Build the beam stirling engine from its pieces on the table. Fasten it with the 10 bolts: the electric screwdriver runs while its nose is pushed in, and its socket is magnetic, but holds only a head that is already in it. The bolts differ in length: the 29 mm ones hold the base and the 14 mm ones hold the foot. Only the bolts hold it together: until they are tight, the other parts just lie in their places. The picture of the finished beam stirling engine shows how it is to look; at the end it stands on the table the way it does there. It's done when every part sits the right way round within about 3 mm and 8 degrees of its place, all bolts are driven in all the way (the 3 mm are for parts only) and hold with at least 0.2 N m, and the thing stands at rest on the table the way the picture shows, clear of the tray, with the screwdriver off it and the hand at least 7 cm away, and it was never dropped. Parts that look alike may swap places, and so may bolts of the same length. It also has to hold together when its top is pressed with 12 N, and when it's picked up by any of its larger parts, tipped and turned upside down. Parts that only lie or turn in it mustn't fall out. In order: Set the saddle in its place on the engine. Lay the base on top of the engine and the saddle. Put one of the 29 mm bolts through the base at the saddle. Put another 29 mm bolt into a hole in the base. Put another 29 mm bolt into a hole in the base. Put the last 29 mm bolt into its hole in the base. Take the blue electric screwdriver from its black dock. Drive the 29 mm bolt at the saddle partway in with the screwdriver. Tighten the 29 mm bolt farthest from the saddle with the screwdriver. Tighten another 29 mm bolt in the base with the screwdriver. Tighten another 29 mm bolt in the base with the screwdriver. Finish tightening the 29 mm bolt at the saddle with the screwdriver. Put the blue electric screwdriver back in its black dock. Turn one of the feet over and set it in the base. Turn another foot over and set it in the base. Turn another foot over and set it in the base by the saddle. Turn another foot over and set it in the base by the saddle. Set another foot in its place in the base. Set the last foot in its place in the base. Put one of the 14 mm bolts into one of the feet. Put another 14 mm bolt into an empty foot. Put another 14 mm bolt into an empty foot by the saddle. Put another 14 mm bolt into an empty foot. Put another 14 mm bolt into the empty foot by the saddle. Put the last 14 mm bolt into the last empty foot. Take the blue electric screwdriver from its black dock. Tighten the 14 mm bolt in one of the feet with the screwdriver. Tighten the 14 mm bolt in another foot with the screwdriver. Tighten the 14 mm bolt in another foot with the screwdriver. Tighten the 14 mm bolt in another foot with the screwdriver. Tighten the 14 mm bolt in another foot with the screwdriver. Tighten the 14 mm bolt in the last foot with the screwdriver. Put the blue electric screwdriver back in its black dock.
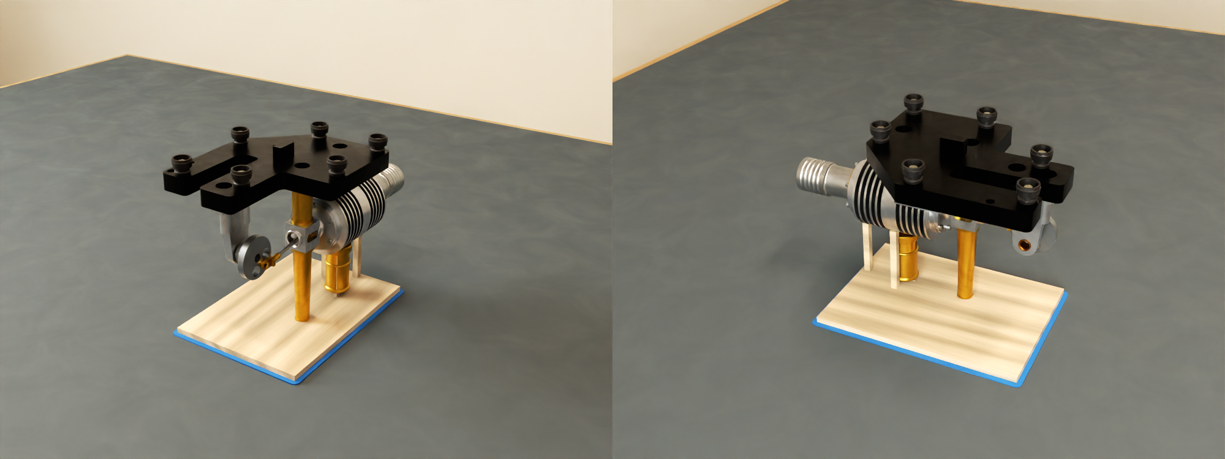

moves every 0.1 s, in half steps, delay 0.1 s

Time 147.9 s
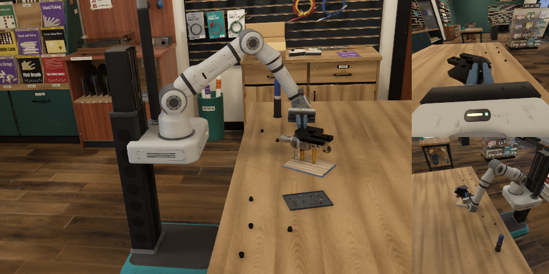C522 R584652629482507402402495518011e540574679

hold
hold
hold
hold
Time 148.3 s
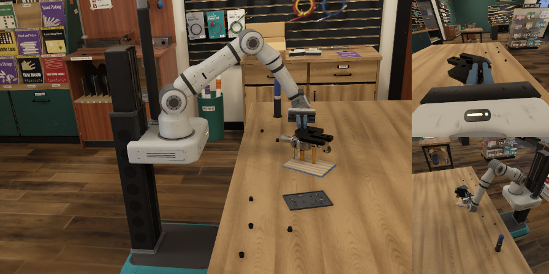C522 R584652629482507402402495518011e540574679

hold
hold
hold
hold
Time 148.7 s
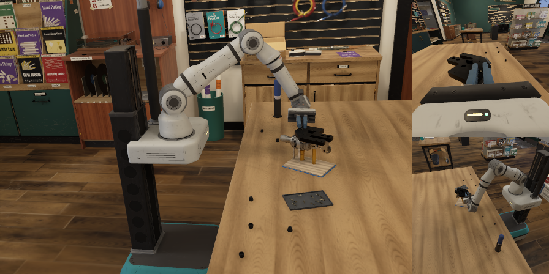C522 R584652629482507402402495518011e540574679

hold
hold
hold
hold
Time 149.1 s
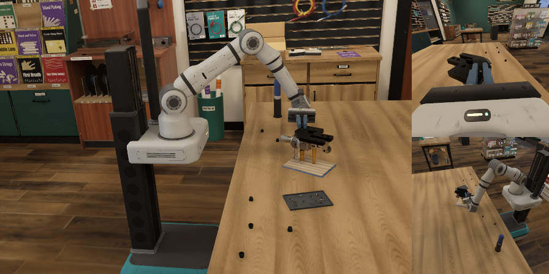C522 R584652629482507402402495518011e540574679

hold
hold
hold
hold
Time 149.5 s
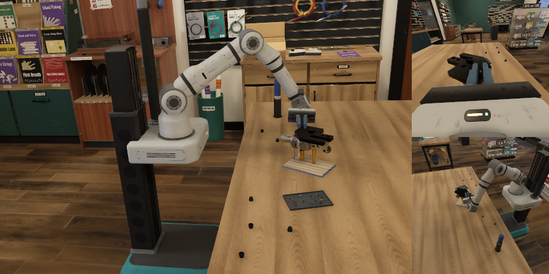C522 R584652629482507402402495518011e540574679

hold
hold
hold
hold
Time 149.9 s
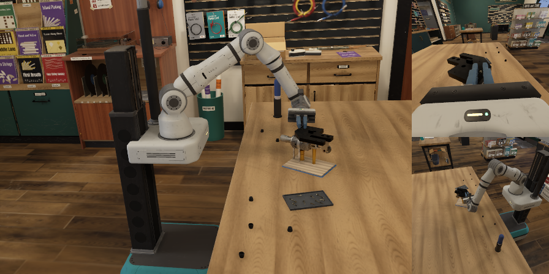C522 R584652629482507402402495518011e540574679

hold
hold
hold
hold
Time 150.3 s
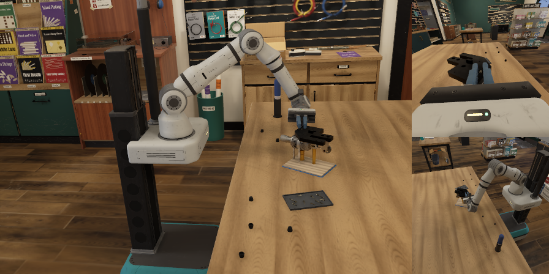C522 R584652629482507402402495518011e540574679

hold
hold
hold
hold
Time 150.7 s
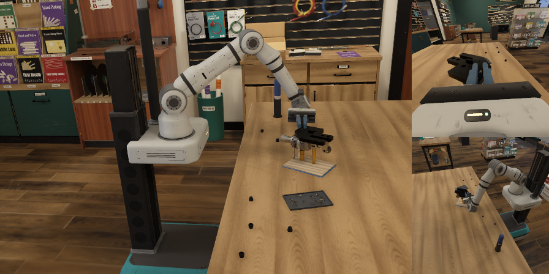C522 R584652629482507402402495518011e540574679

hold
hold
hold
hold
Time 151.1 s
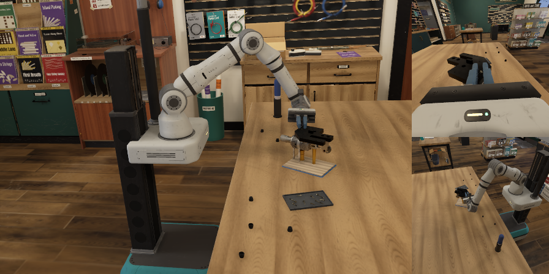C522 R584652629482507402402495518011e540574679

R500496500
R498484501
R496470497502502499500
R496464488506510499500
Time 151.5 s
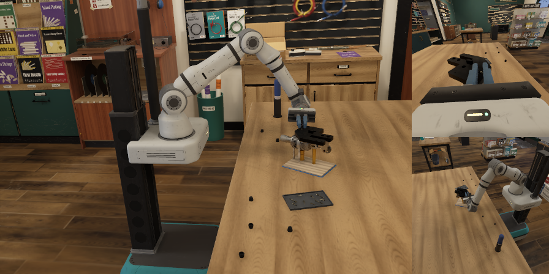C522 R584651629482507402402495518011e540573679

R494466476513522495500
R490474456523538492500
R486482440529552487500
R486492431532558483500
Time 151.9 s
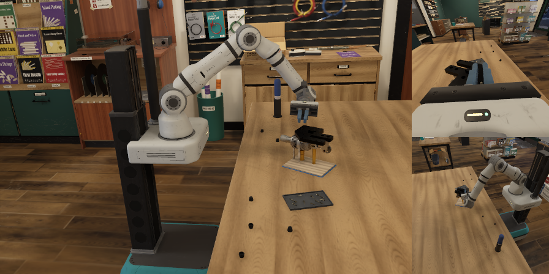C522 R583645625468517407405495532011e537569674

R488500434532560479500
R489502436530560475500
R489506433526558472500
R492514434523558470500
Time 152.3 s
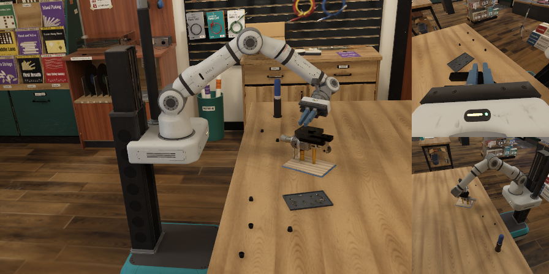C522 R580644611438542434426497567011e538571658

R493520436520558469500
R495522439516560466500
R496526441513560464500
R500532441510560463500
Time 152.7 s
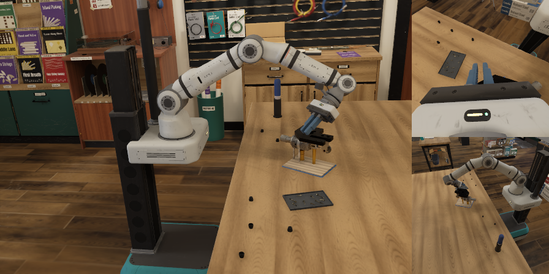C522 R579648598429564470459498591011e538576641

R503538442505558463500
R505542441500558462500
R503544442497560461500
R504544444494560463500
